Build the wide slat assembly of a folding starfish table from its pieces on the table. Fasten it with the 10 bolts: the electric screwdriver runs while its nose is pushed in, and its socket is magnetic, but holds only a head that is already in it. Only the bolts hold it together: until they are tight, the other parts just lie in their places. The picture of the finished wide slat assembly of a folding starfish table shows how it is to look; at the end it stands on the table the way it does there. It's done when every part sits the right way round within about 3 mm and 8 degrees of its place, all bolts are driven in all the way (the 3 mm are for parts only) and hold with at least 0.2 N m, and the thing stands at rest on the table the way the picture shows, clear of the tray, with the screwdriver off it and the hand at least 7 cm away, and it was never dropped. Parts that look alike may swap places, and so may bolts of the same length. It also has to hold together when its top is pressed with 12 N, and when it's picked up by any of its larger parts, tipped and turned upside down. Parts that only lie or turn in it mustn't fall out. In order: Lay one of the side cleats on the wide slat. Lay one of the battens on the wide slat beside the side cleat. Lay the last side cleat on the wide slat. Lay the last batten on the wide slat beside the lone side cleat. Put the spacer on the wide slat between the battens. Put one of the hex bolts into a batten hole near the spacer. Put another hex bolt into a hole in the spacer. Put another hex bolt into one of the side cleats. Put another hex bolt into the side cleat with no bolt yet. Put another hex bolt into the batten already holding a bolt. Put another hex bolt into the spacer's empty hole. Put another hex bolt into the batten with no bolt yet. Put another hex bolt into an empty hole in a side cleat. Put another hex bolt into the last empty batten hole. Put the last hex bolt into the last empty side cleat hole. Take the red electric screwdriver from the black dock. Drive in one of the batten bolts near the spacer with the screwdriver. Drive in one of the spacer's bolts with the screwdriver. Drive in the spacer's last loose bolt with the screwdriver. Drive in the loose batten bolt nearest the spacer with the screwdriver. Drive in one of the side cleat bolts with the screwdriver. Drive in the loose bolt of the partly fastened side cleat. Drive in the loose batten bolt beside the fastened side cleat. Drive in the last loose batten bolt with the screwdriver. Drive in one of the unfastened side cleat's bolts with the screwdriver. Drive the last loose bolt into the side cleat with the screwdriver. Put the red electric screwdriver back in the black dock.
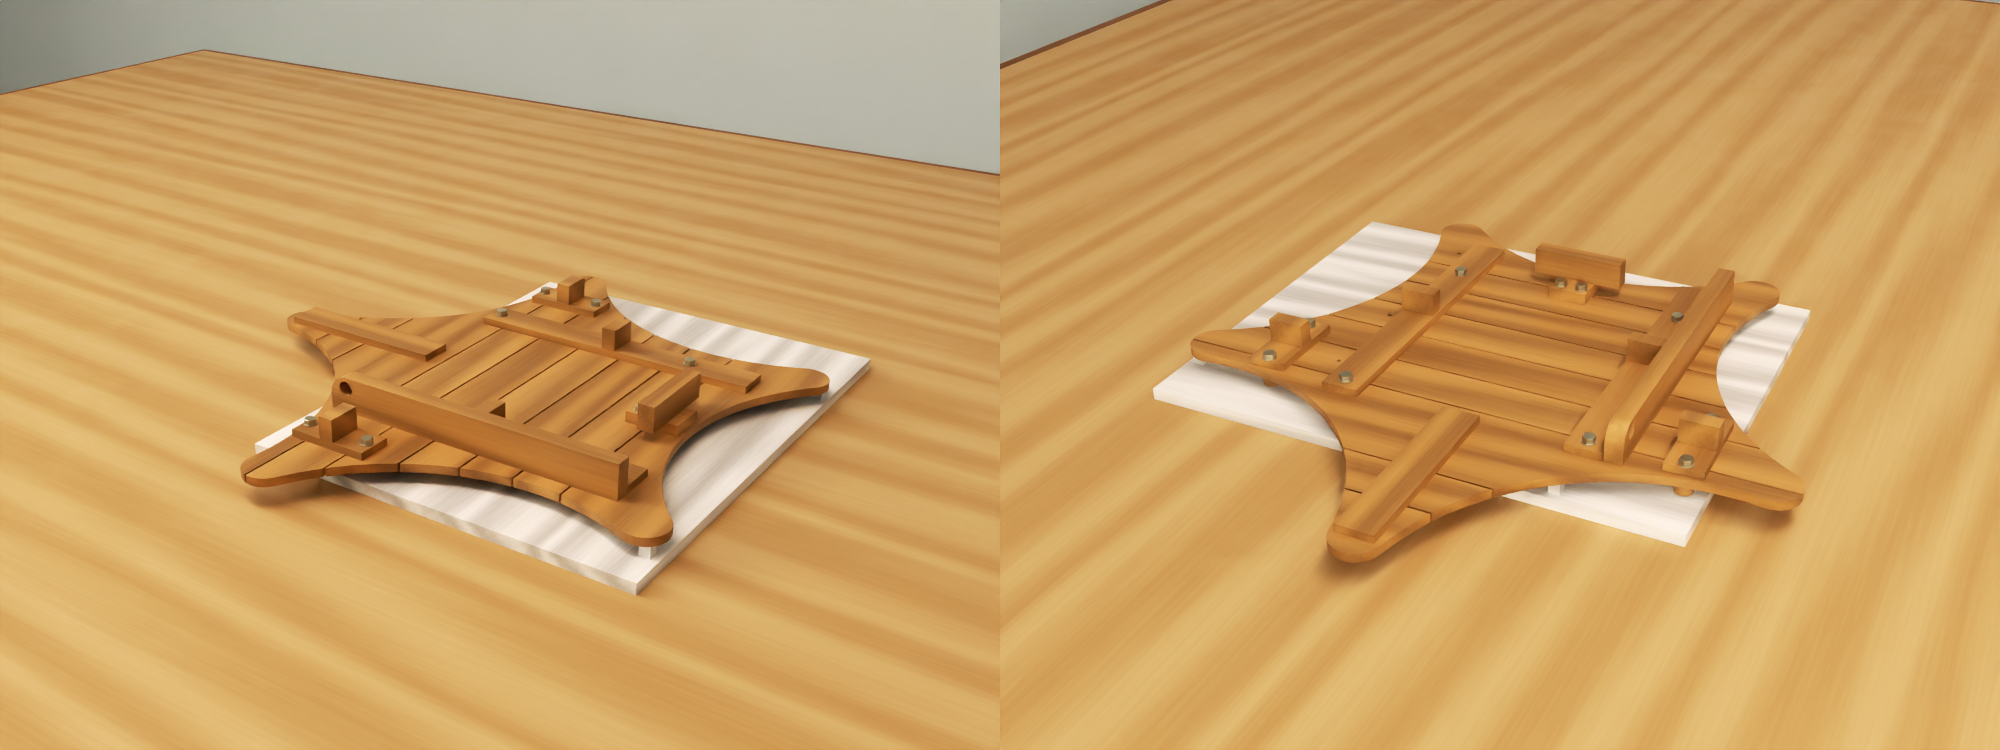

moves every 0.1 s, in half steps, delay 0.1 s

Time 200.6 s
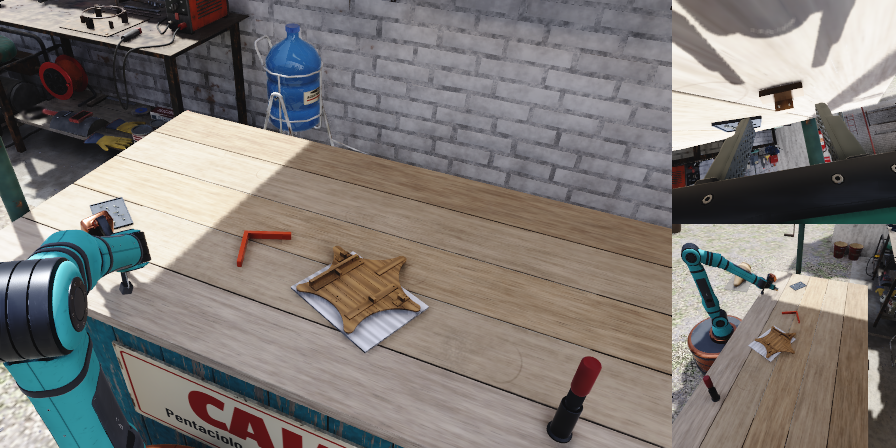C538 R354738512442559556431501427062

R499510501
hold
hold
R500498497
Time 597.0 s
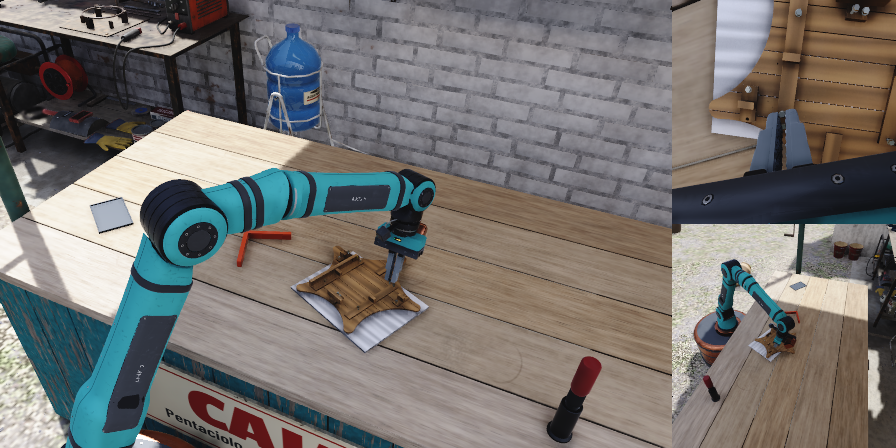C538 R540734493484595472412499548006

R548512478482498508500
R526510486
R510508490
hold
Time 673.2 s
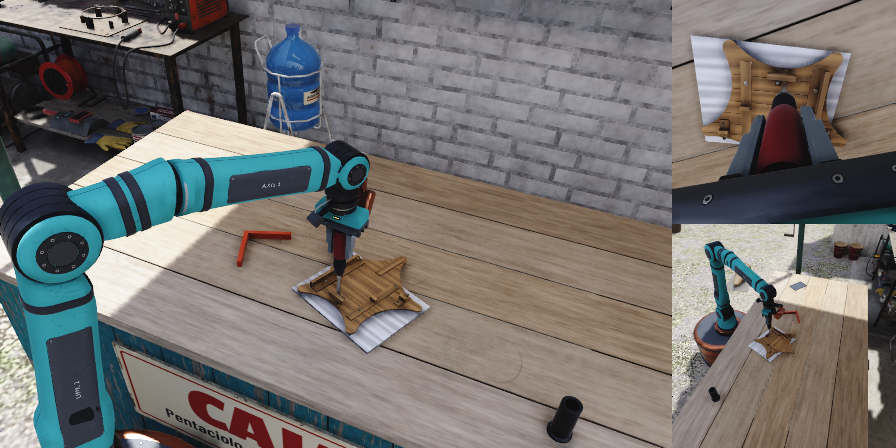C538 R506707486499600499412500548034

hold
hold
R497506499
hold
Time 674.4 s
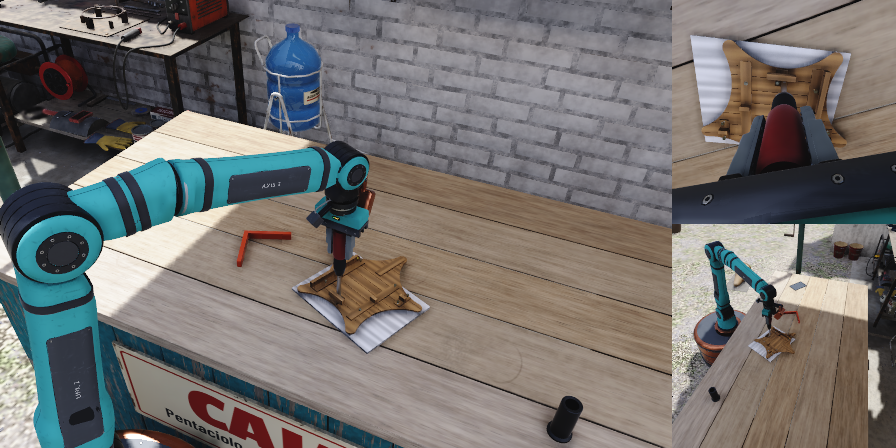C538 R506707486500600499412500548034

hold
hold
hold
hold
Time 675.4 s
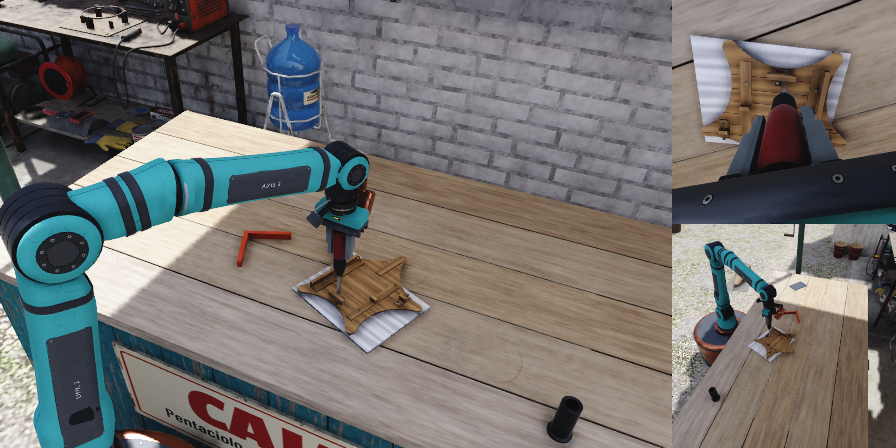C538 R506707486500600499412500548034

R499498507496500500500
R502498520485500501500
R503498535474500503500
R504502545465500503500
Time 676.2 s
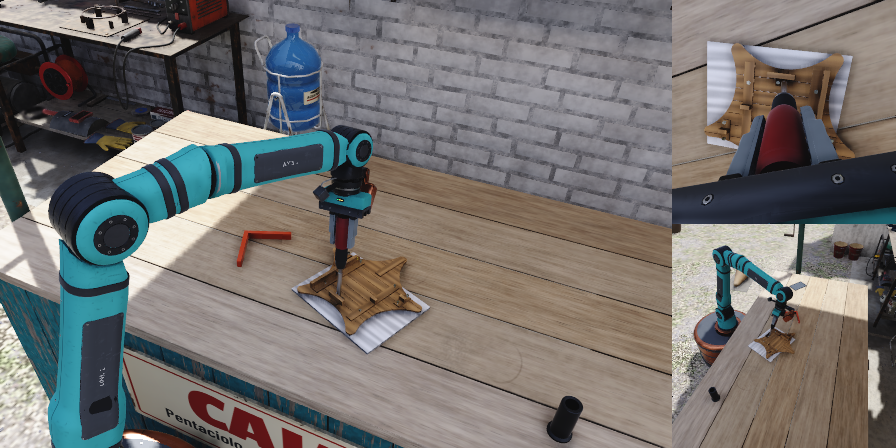C538 R507708495496596472412510547034

R499502525483500502500
R499490507498500501500
R497476490508500498500
R495470487511500499500
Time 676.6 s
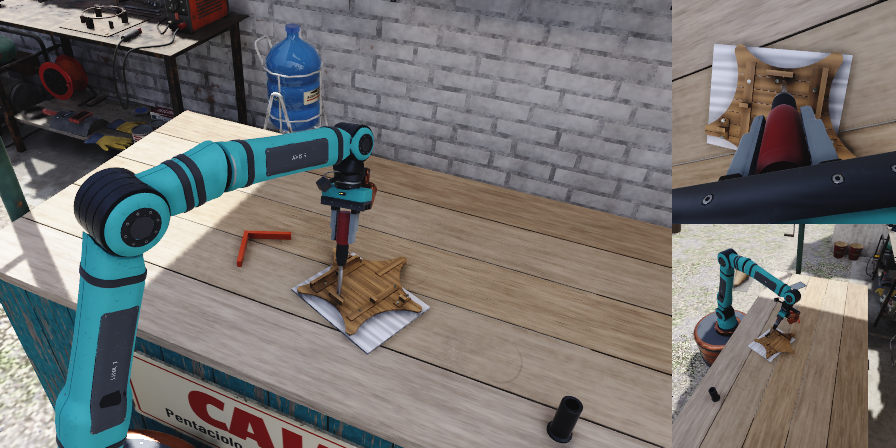C538 R508708500495592460412514545034

R497474490508500498500
R494482496508500498500
R487486497511498499500
R479484495517498498500
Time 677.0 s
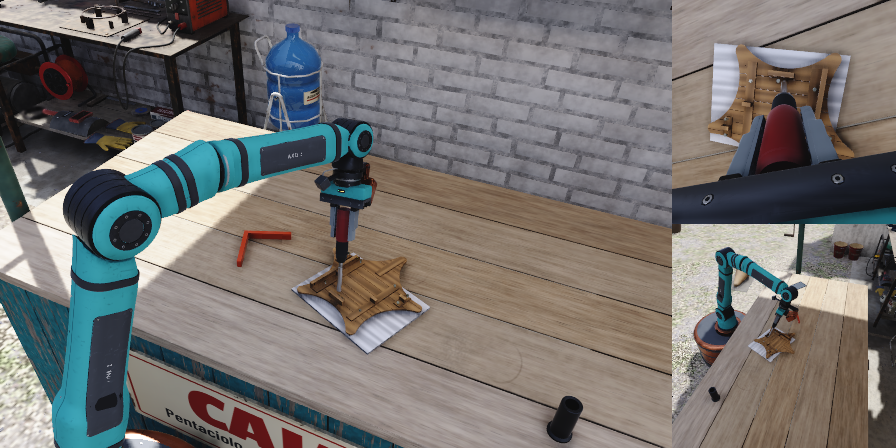C538 R507705499496594465412513546034

R472482494523498497500
R468484494529500496500
R463484494536500495500
R465486493536500495500
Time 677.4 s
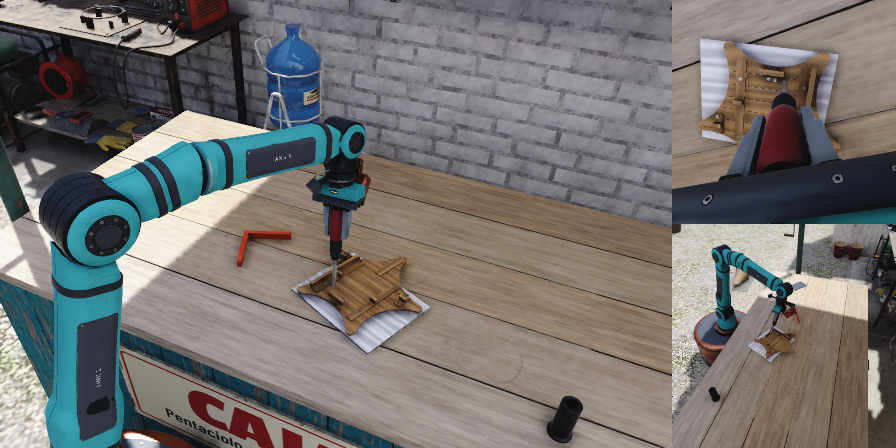C538 R503703498497598479412507546034

R468488494531500495500
R475490495523500497500
R483492498517500498500
R489492497511500499500
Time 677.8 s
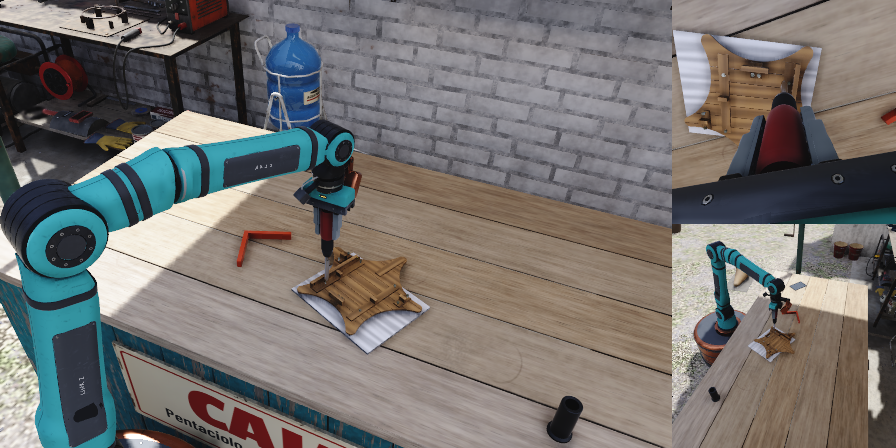C538 R499702497500600495412502547034

hold
R495494498
hold
hold
hold
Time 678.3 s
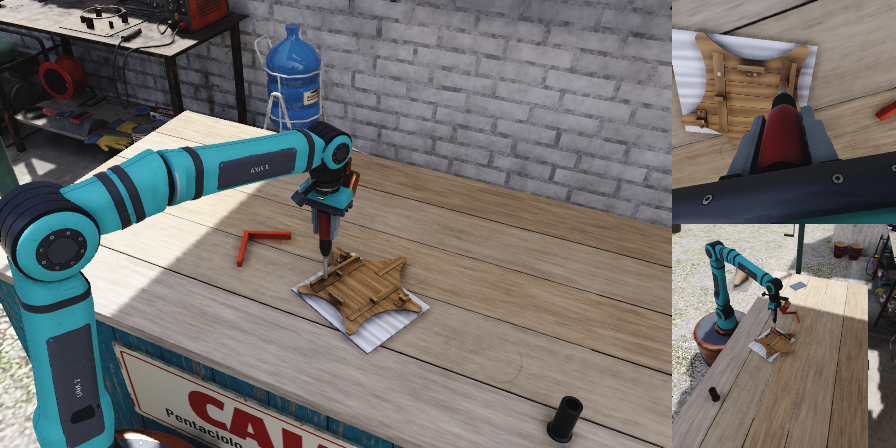C538 R498702497500600499412500547034

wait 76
R498500501
R497508504
R497512504
R498512501
R497508499
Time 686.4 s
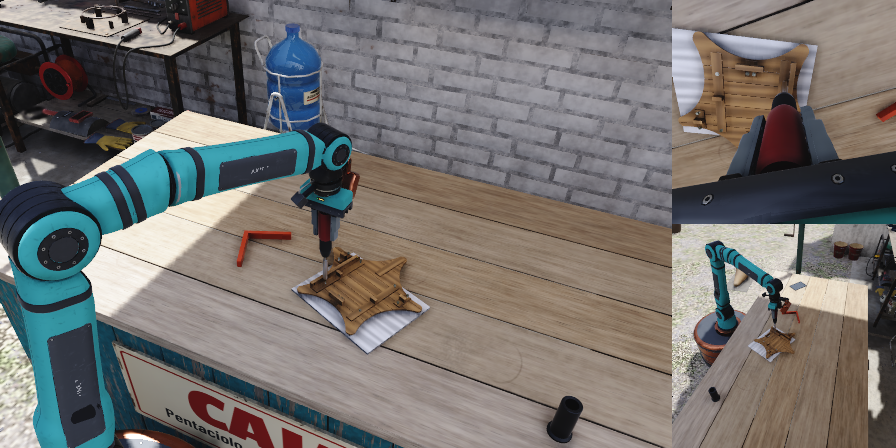C538 R497703497500600499412500547034

R497506499
hold
R499500498
hold
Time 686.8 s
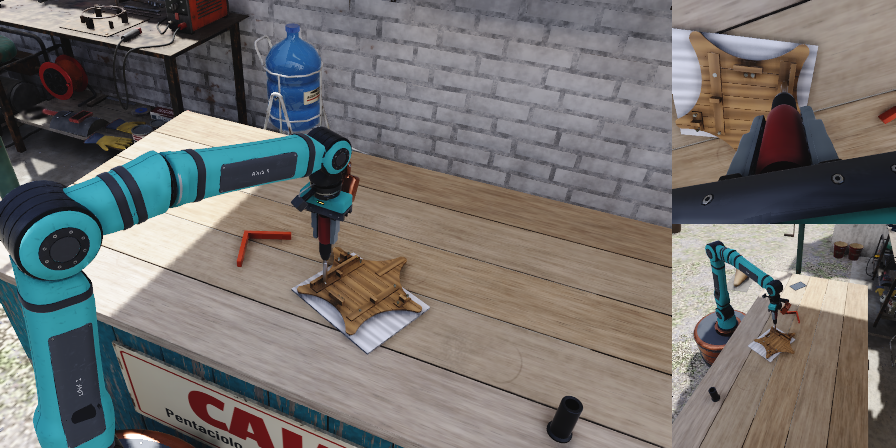C538 R497705497500600499412500547034

R501496497
hold
R499496498
R497500499
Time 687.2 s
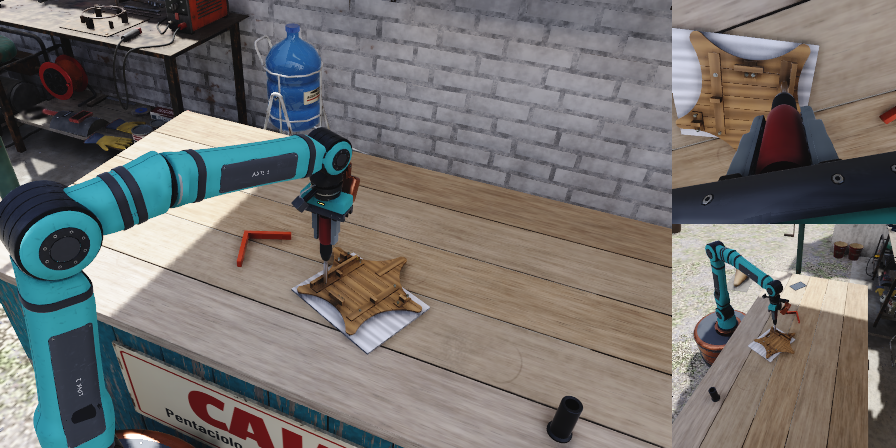C538 R498705497500600499412500547034

R497504499
R497506499
R497510499
R497510499
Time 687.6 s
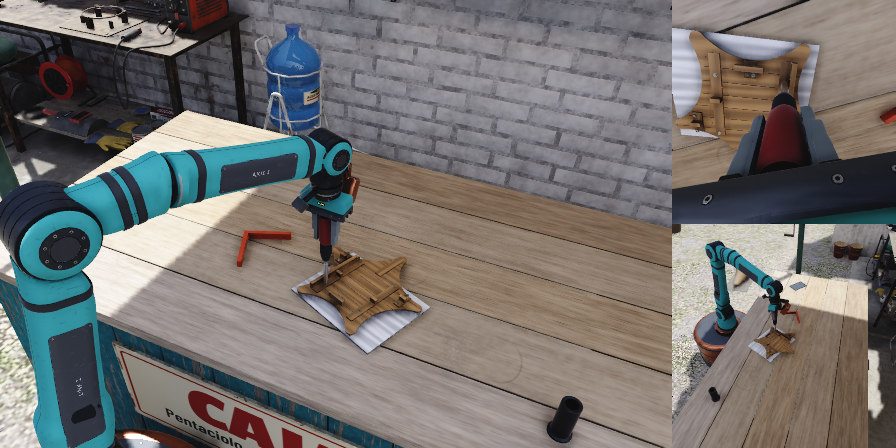C538 R498706497500600499412500547034

hold
hold
hold
hold
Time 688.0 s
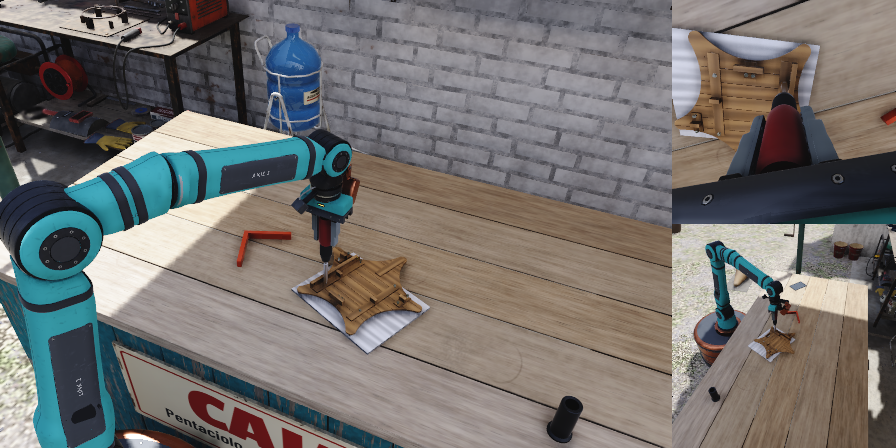C538 R498707497500600499412500547034

hold
hold
R499506498
hold
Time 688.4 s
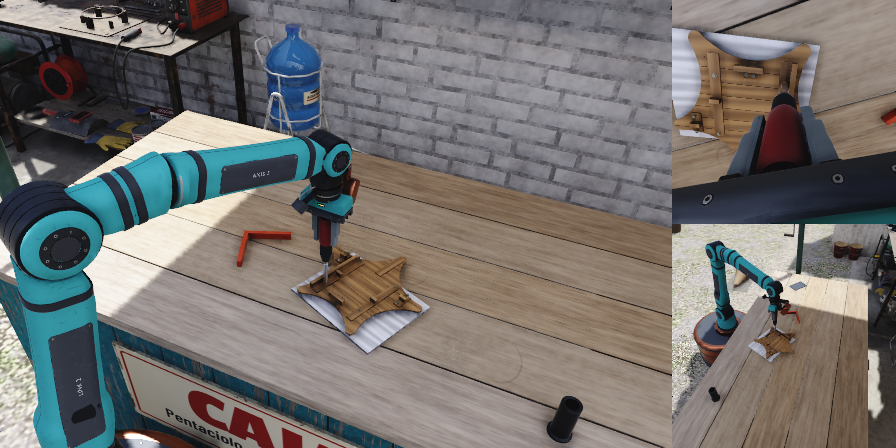C538 R498707497500600499412500547034

hold
R497506499
hold
hold
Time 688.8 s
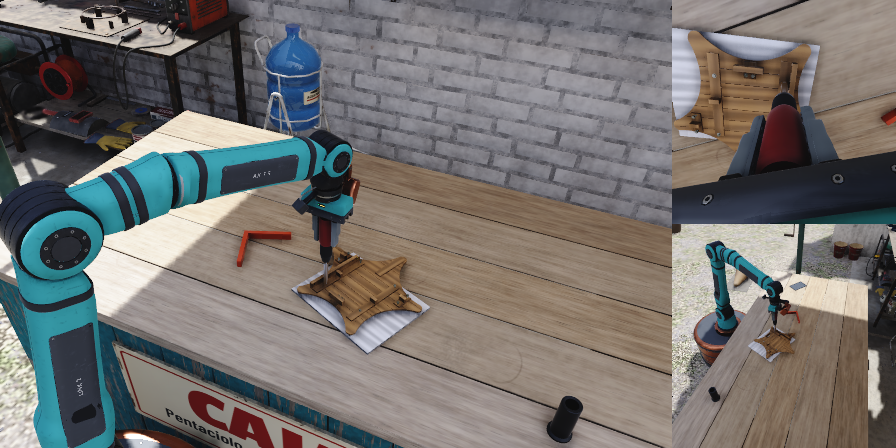C538 R498707497500600499412500547034

hold
hold
hold
R497506499
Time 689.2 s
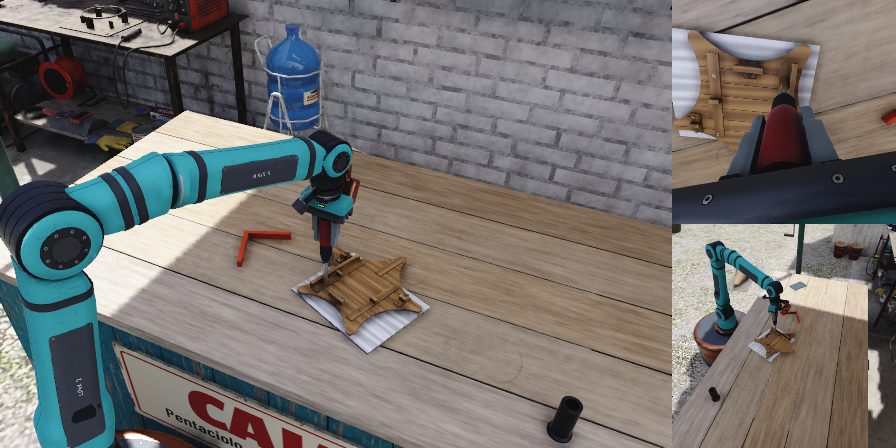C538 R498707497500600499412500547034

hold
hold
hold
R499506498
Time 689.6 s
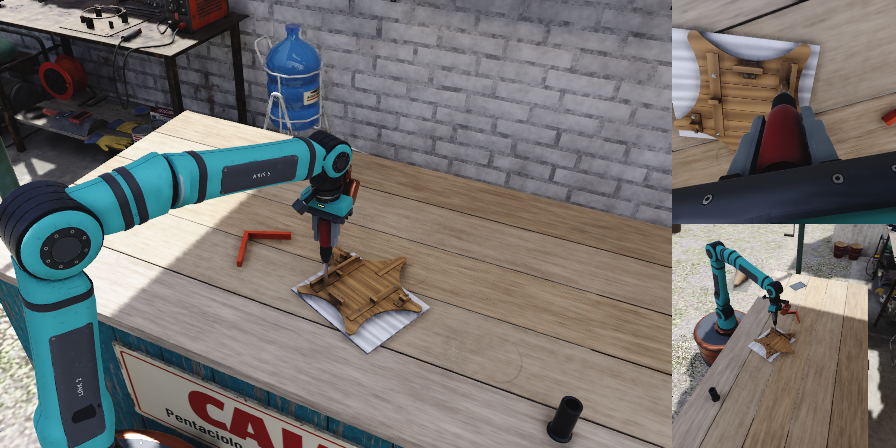C538 R498707497500600499412500547034

hold
hold
hold
hold
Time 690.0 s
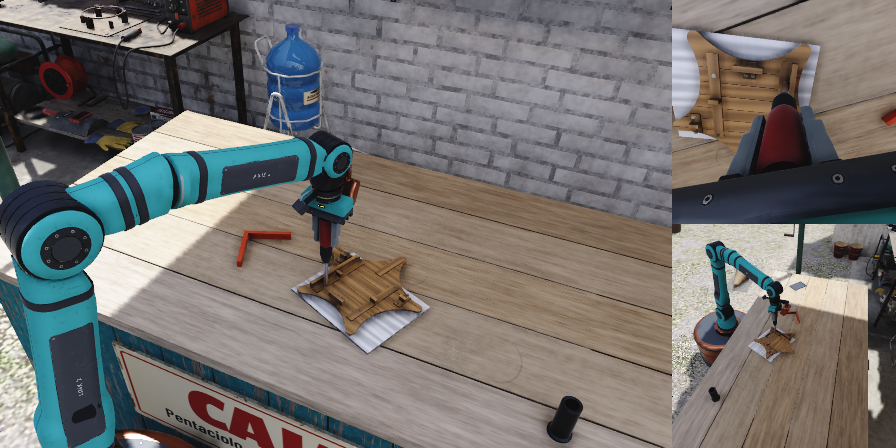C538 R498707497500600499412500547034

R497506499
hold
hold
hold
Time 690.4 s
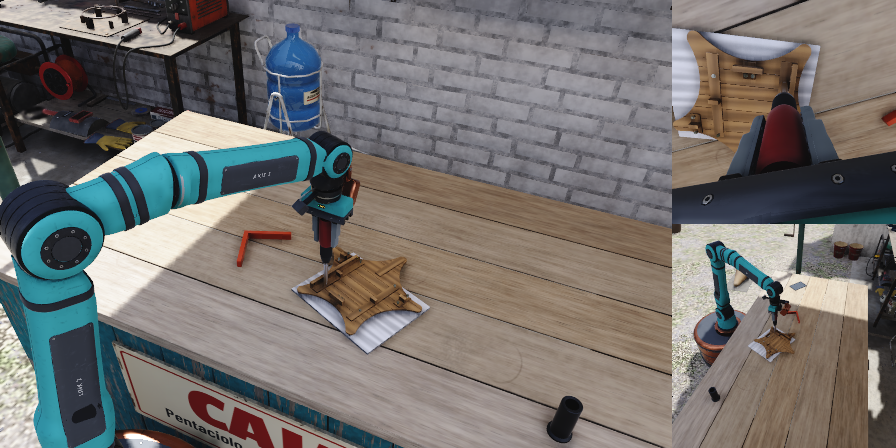C538 R498708497500600499412500547034

hold
hold
hold
R497506499
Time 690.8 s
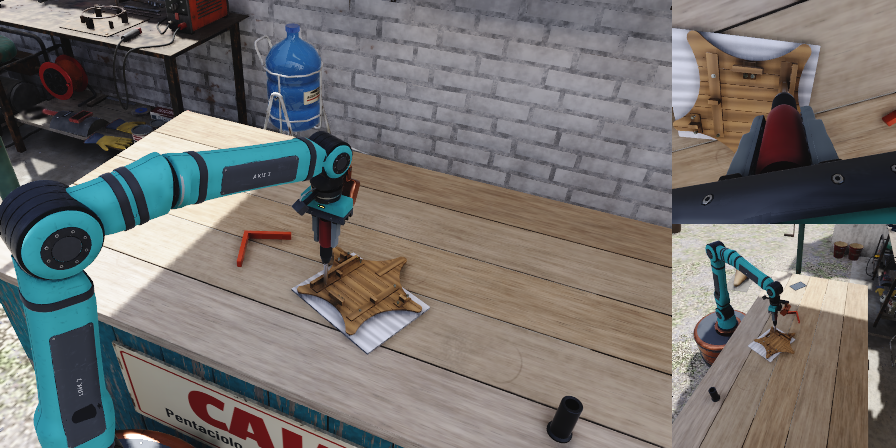C538 R498708497500600499412500547034

hold
hold
hold
hold
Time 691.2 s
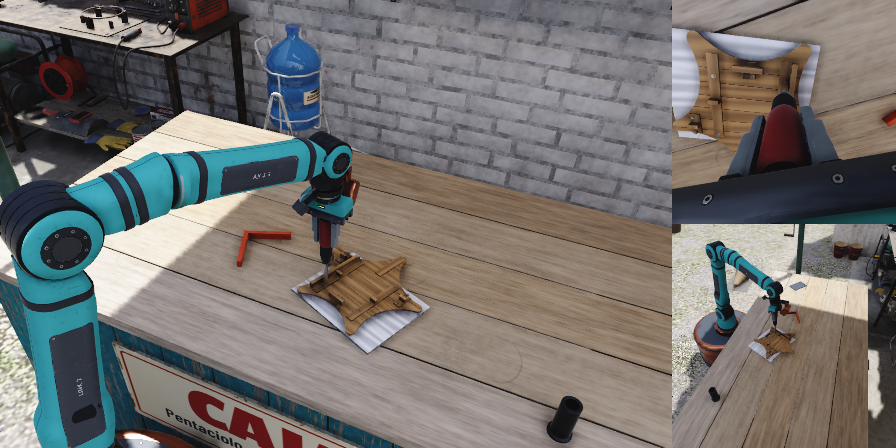C538 R498708497500600499412501547034

hold
hold
hold
hold
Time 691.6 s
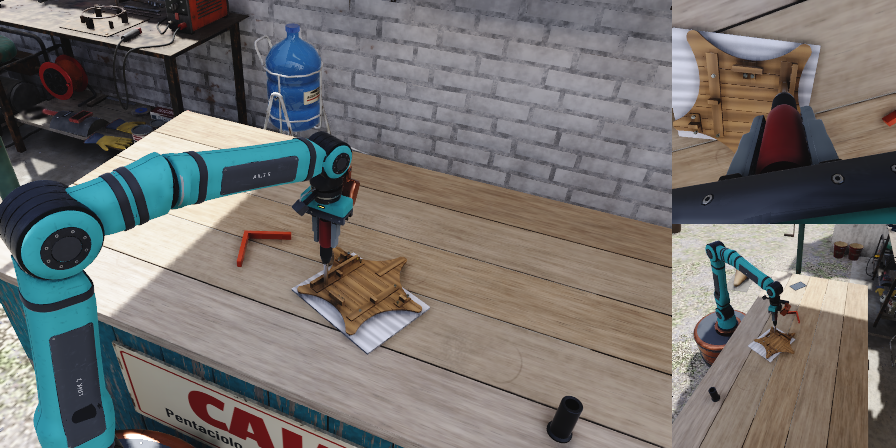C538 R498708497500600499412500547034

hold
hold
hold
hold
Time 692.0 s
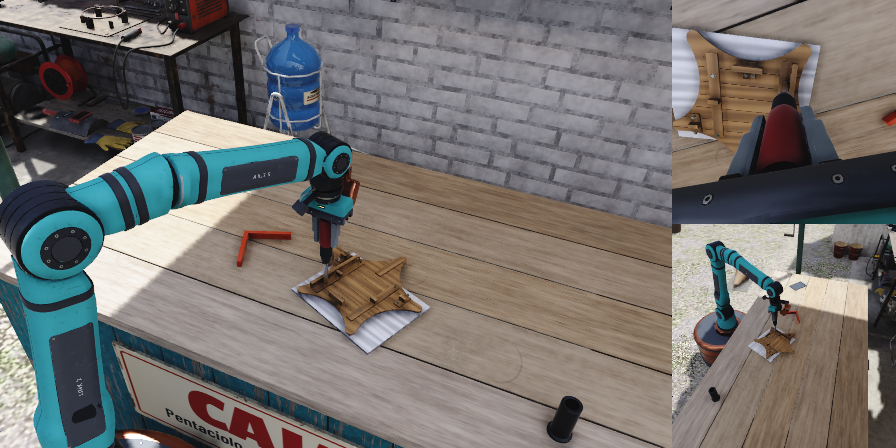C538 R498708497500600499412500547034

hold
hold
hold
hold
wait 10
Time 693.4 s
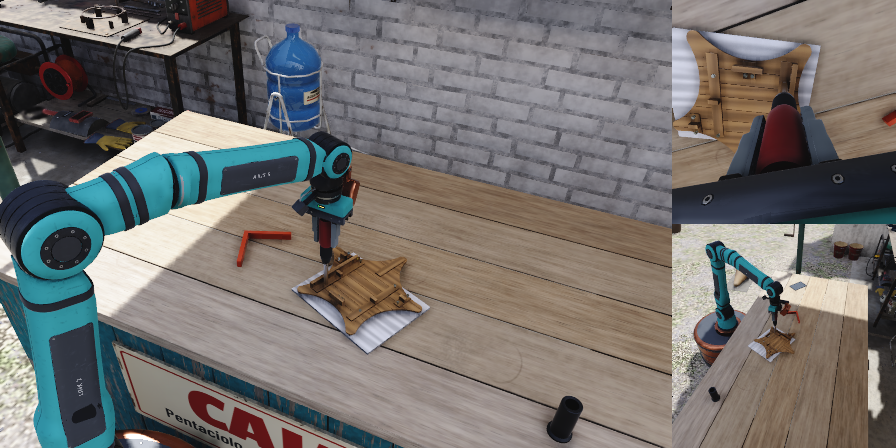C538 R498708497500600499412500547034

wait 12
R500502500499500503500
R505498502498500505500
R517496507494500514500
R529498512491500525500
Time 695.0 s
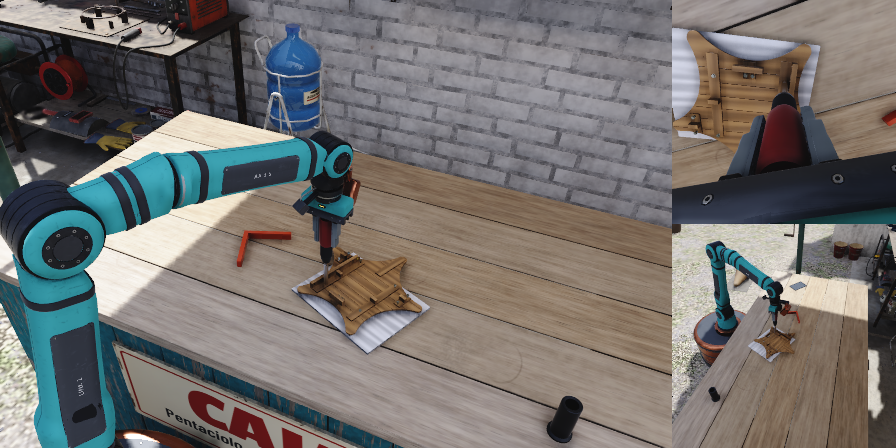C538 R498708497500600499412500547034

R540502515486500533500
R543504518487500534500
R543508517487500534500
R543508515487500534500
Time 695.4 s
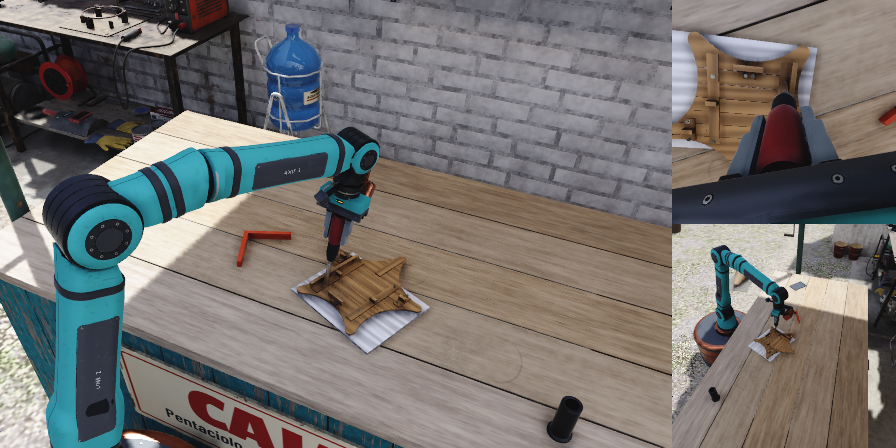C538 R504707500481598491413487548034

R535506513488500527500
R523500508492500518500
R505488501498500504500
R491476496503500494500
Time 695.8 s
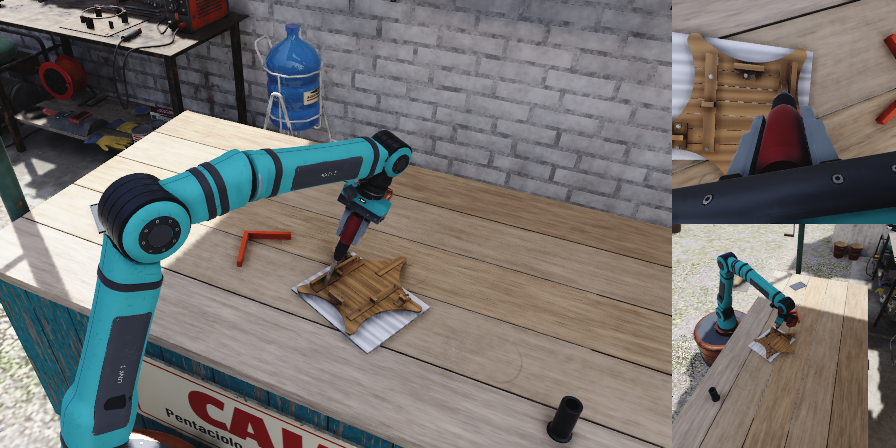C538 R510709502463592485417475549034

R485470495504500491500
R489474497
R493478504503500494500
R496478514504502491500
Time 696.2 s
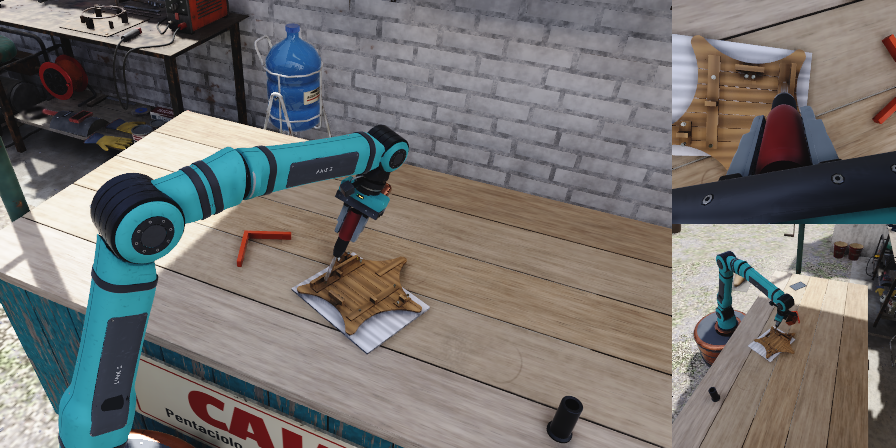C538 R509706502467593486416477549034

R493474525505502485500
R489470534509502479500
R486474547512500472500
R483480556513500467500
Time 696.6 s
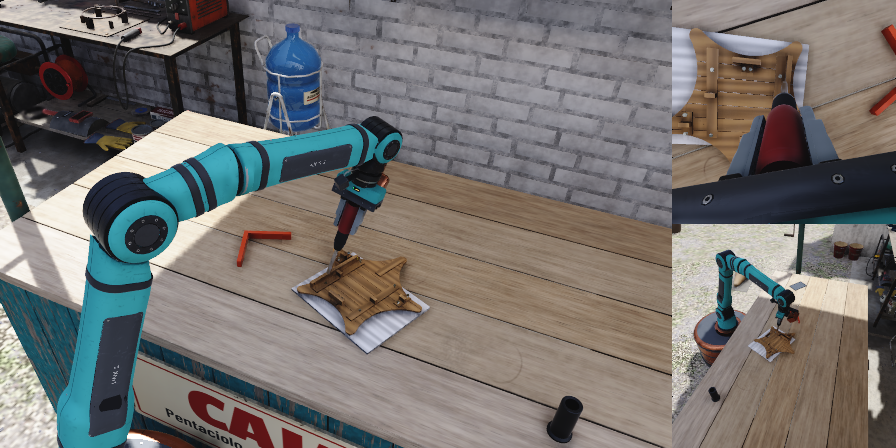C538 R509702505474596489415482549034

R483490555514500467500
R484498550513500470500
R487500539510500476500
R490500528508500482500
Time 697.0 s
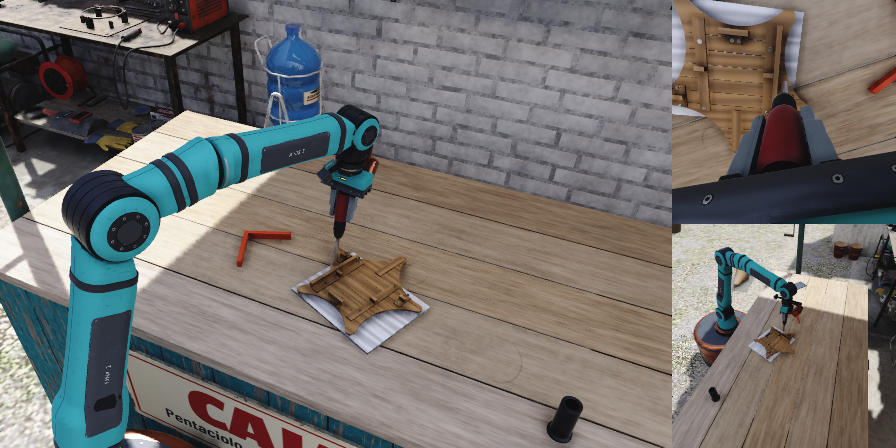C538 R506701514491600496412494548034

R495500516
hold
hold
hold
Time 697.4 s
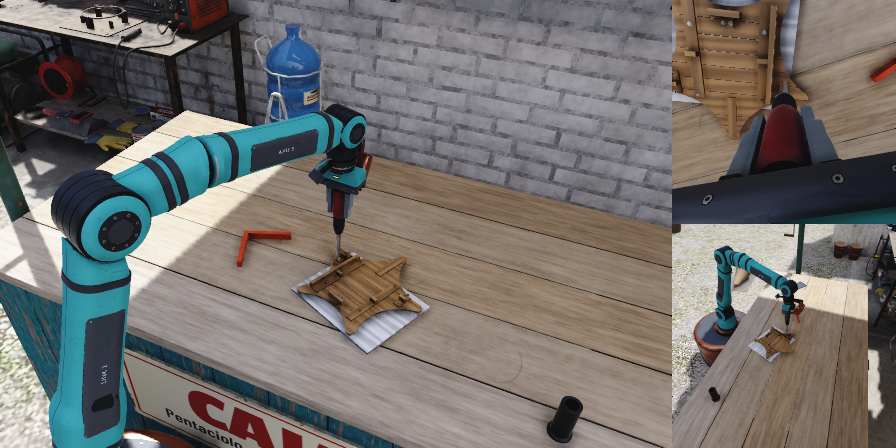C538 R505702518499600499412500548034

hold
hold
hold
hold
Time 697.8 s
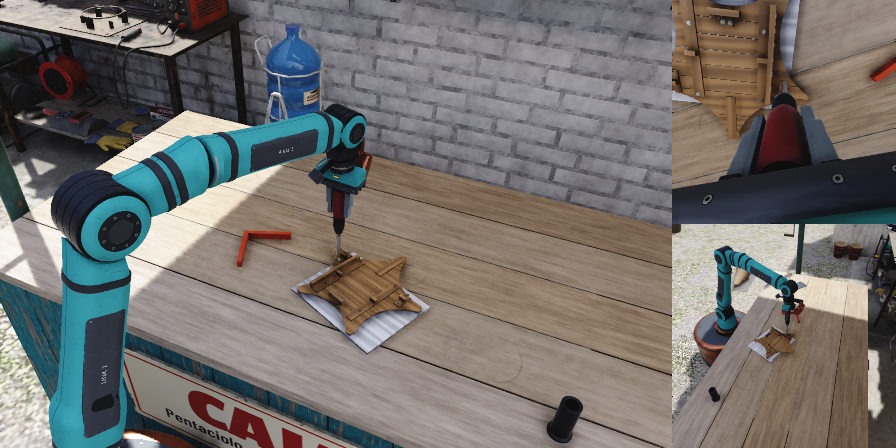C538 R505702518499600499412500548034

hold
hold
hold
hold
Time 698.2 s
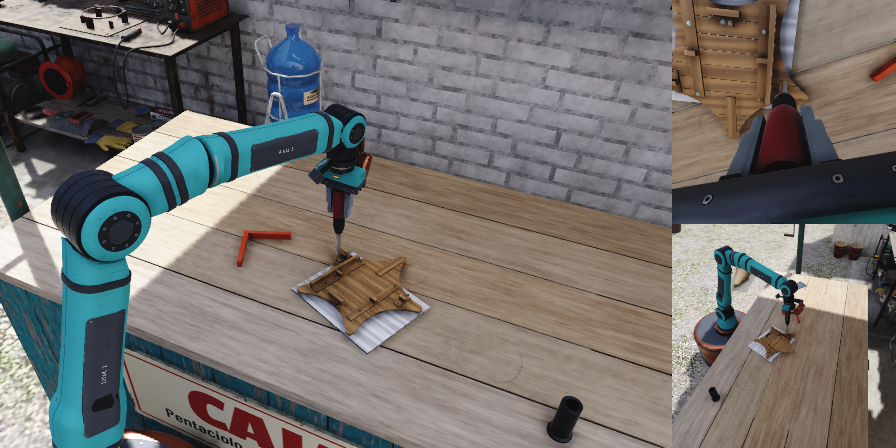C538 R505702518499600499412500548034

hold
hold
hold
hold
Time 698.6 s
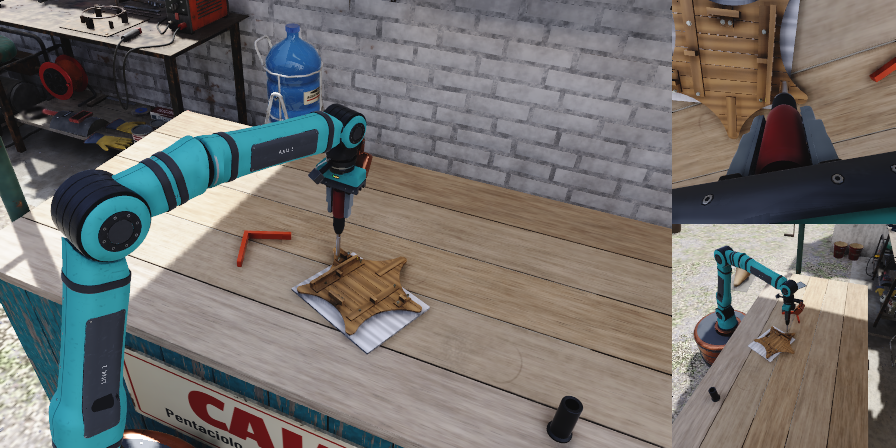C538 R505702518499600499412500548034

hold
hold
hold
hold
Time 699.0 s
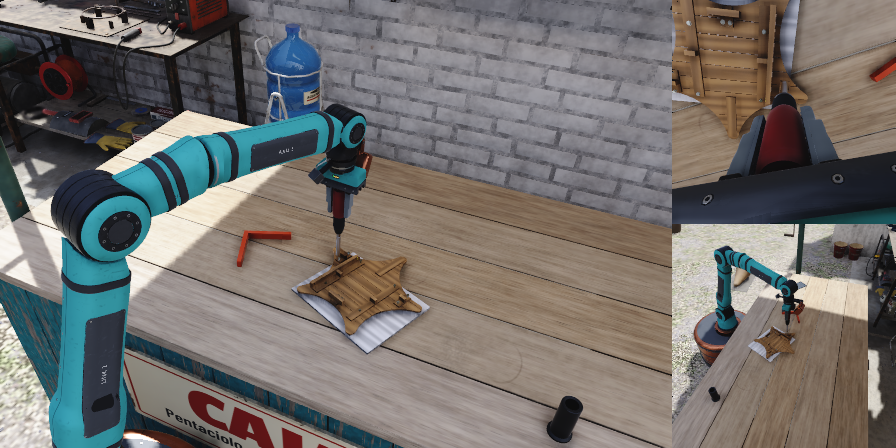C538 R505702518499600499412500548034

hold
hold
hold
hold
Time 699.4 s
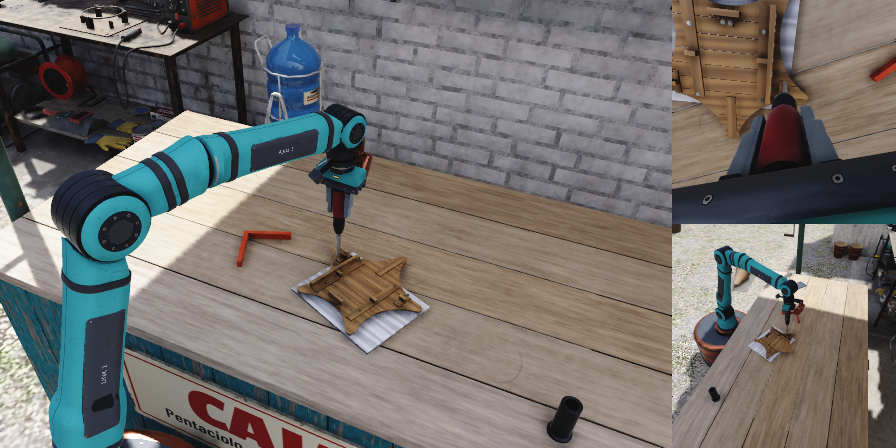C538 R505702518499600499412500548034

hold
hold
hold
hold
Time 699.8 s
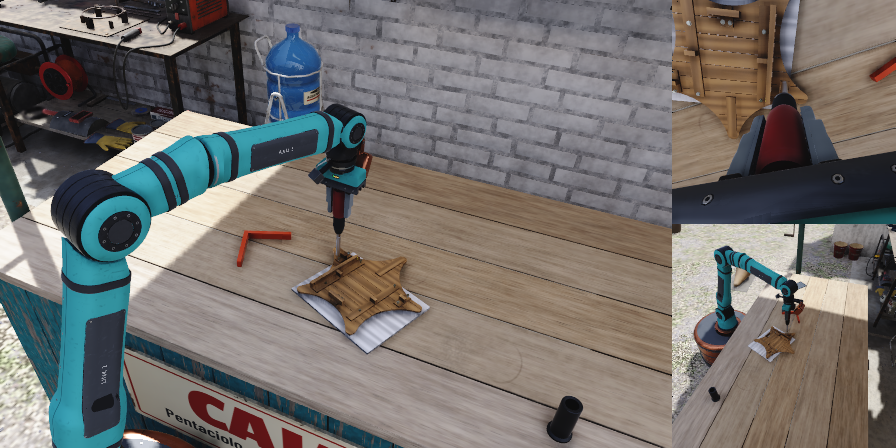C538 R505702518499600499412500548034

hold
hold
hold
hold
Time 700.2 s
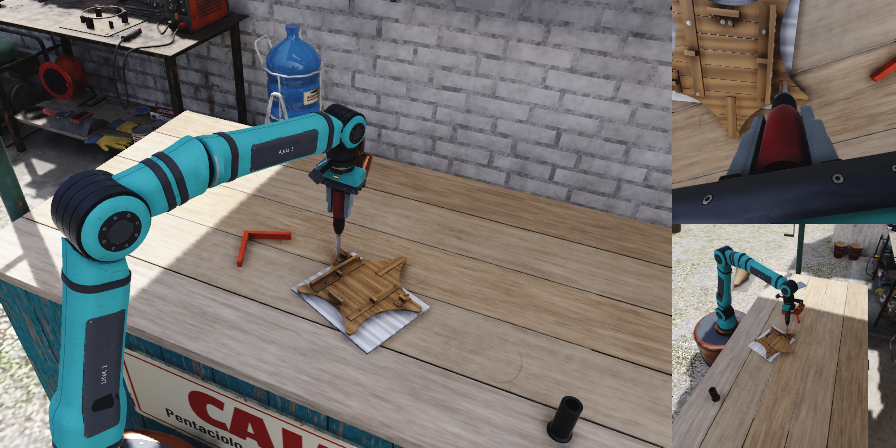C538 R505702518499600499412500548034

hold
hold
hold
hold
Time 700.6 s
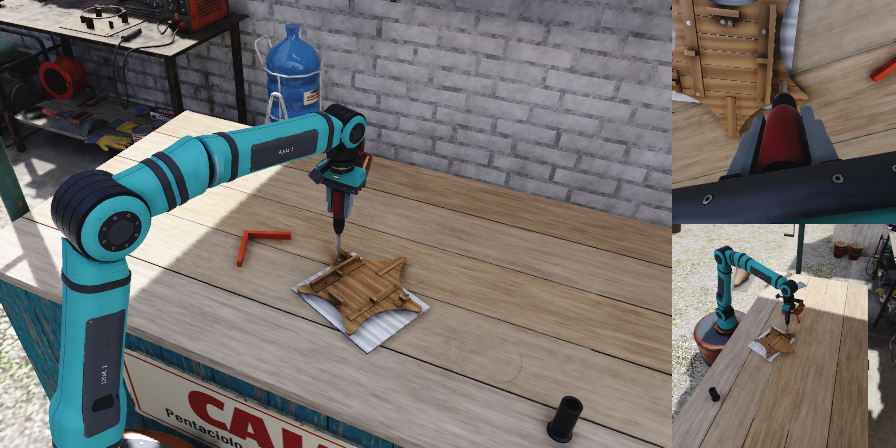C538 R505702518499600499412500548034

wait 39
R499500503
R502508508
R504512507
R503512505
R500510500
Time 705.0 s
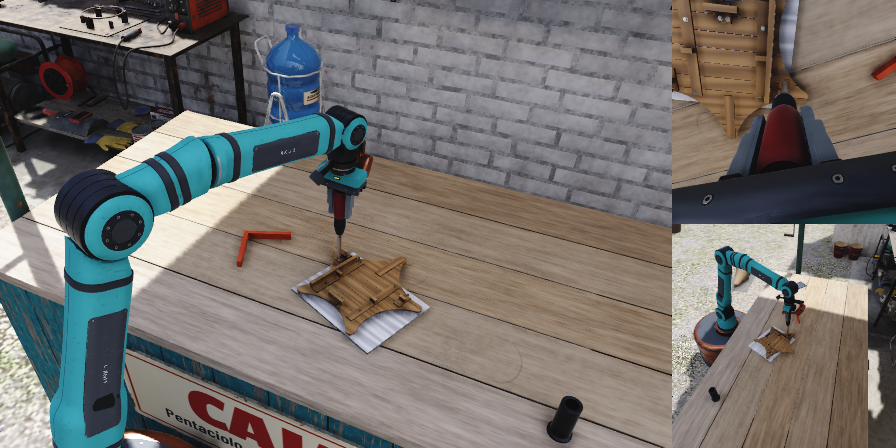C538 R506704519499600499412500548034

R497506499
hold
R497500499
R497498499
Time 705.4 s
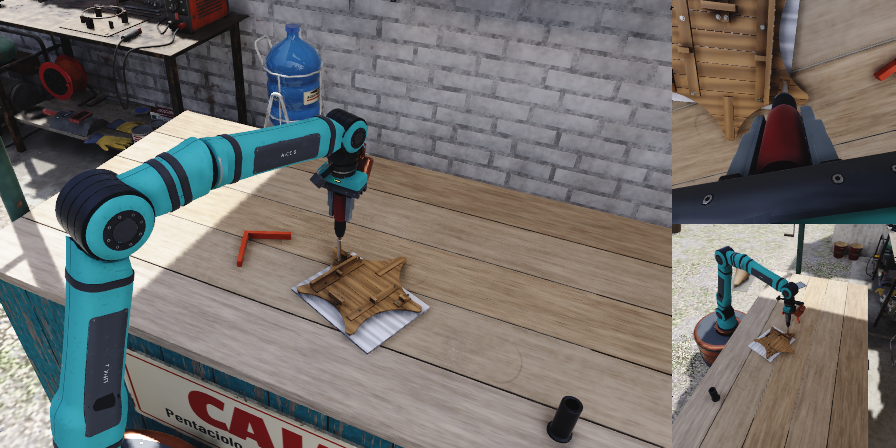C538 R506705520499600499412500548034

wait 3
R497502499
R497506499
R497510499
R497512499
R497512499
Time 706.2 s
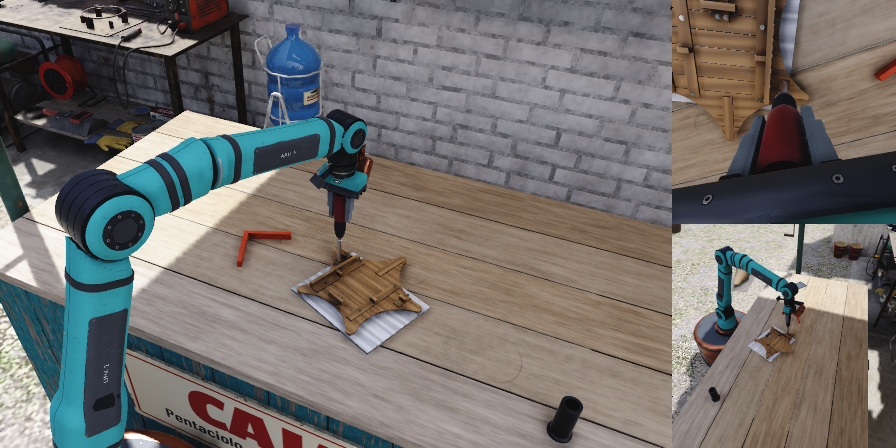C538 R506706519499600499412500548034

hold
hold
hold
R497504499
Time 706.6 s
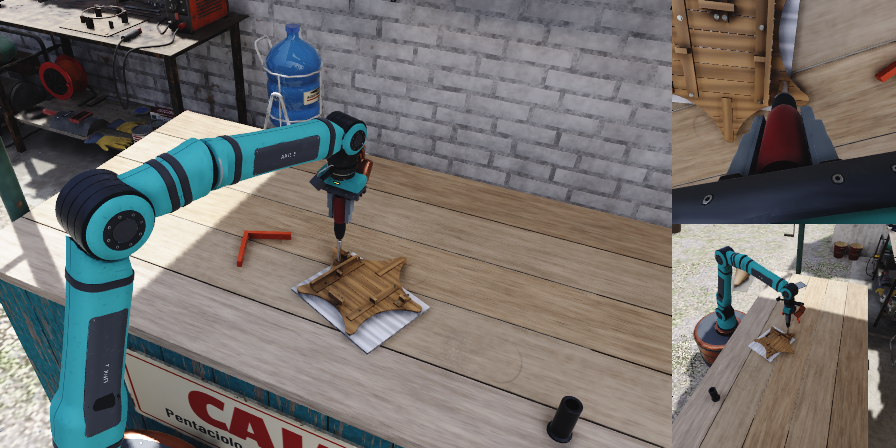C538 R506707519499600499412500548034

hold
hold
hold
R497506499
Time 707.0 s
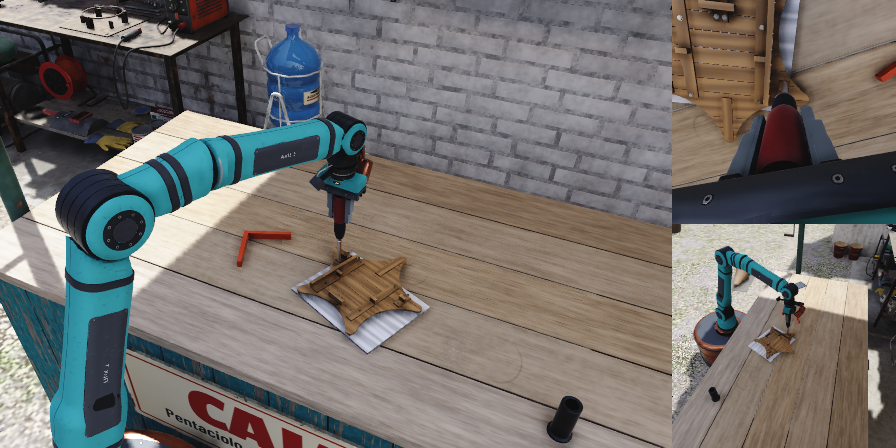C538 R506707520499600499412500548034

hold
hold
hold
hold
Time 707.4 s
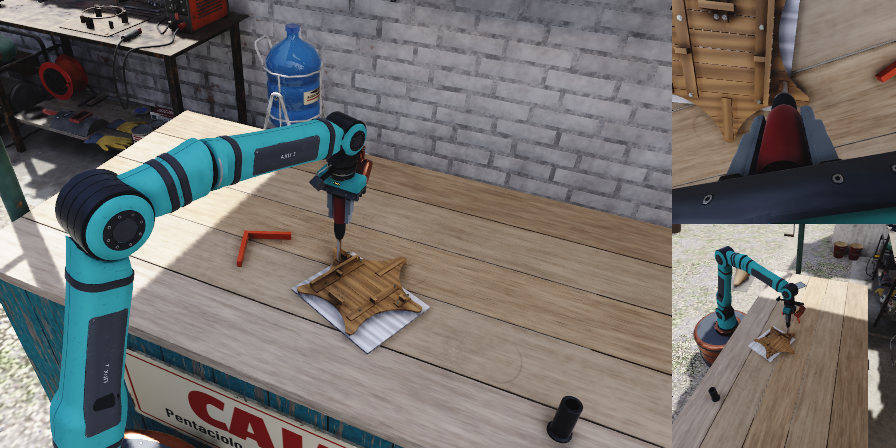C538 R506707520499600499412500548034

hold
R497506499
hold
hold
